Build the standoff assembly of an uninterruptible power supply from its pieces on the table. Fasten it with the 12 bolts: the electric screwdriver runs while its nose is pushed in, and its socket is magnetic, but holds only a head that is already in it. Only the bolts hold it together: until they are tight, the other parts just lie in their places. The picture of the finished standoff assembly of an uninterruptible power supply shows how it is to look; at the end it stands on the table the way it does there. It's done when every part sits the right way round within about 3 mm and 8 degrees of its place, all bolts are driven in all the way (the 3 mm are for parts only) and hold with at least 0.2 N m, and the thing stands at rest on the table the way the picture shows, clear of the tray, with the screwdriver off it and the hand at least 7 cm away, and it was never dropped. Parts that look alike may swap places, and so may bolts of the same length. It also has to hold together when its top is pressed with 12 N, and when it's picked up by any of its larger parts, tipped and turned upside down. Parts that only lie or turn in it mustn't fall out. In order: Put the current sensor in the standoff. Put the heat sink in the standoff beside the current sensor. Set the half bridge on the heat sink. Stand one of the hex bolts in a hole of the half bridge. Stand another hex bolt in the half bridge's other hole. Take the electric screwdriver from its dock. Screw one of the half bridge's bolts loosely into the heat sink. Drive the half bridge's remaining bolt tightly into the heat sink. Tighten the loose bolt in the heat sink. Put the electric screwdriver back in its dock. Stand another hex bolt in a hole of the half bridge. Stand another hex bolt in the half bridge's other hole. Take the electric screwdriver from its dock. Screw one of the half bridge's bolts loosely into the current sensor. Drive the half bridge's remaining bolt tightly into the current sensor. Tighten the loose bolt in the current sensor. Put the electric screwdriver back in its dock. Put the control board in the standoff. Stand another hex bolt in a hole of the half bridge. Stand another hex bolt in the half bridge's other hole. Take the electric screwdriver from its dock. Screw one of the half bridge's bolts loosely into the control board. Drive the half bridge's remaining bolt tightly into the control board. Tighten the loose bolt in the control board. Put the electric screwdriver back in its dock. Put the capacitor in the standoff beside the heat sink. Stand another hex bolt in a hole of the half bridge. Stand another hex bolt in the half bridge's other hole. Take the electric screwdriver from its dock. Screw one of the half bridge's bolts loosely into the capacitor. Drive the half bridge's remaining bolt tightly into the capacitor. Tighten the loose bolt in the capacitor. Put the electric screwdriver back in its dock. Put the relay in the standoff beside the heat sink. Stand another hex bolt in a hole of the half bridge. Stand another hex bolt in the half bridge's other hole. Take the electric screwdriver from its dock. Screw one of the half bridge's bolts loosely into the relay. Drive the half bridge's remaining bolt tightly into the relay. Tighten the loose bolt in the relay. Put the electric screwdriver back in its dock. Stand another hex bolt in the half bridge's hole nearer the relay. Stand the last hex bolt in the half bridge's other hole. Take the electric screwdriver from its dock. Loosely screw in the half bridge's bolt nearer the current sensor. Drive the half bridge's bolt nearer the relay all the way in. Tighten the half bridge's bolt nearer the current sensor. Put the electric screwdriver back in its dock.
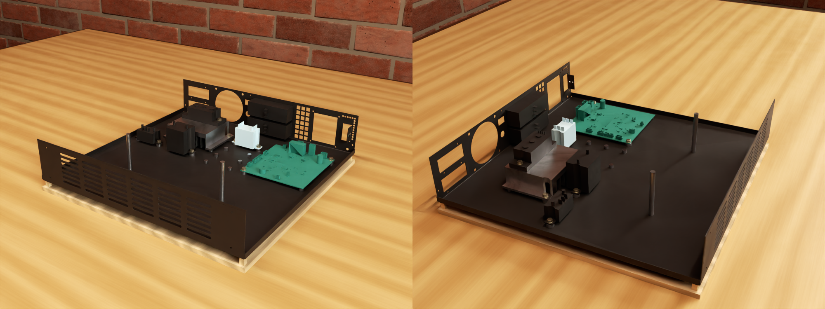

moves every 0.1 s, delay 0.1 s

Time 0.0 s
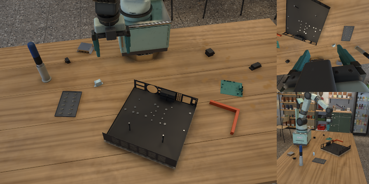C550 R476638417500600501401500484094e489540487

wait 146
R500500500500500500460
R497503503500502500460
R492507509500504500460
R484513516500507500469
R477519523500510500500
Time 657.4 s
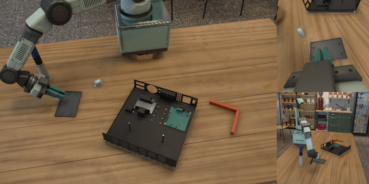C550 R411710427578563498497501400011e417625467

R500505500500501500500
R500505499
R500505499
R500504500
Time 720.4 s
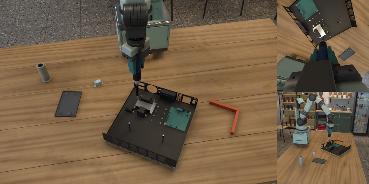C550 R496660416499600501427500432033e495545475

R497505490499533500500
R497505490500533500500
R497504489500534500500
R497504489500534500500
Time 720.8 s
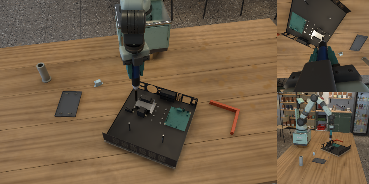C550 R495662412500600501404500470033e497548470

R498505490500532500500
R498505491500529500500
R498507493500523500500
R499510496500514500500
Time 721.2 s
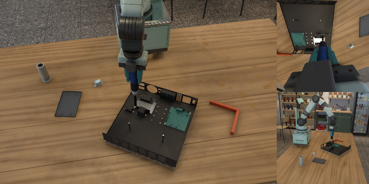C550 R494665407500600501403500525033e501551466

R499510498500508500500
R499505499
hold
R500499500
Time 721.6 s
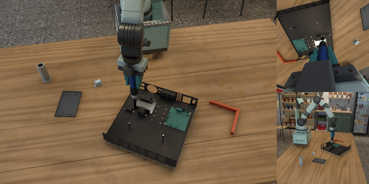C550 R493669406500600501408500539033e502553463

hold
hold
hold
hold
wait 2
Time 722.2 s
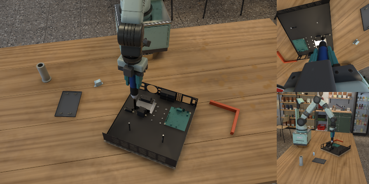C550 R493669406500600501408500539033e502553463

hold
hold
hold
hold
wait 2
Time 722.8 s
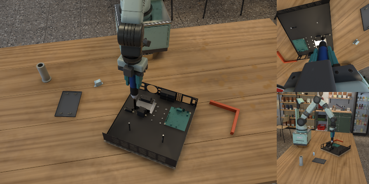C550 R493669406500600501408500539033e502553463

hold
hold
hold
hold
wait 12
